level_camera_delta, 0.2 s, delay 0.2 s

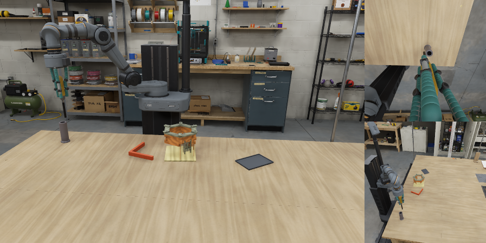R -604 331 1341, 4 100 -3, -77 1 -64, 30. Base. Camera 595, 0 33 94, 100 0 0

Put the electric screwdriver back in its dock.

R472501504500505503490 B500500500
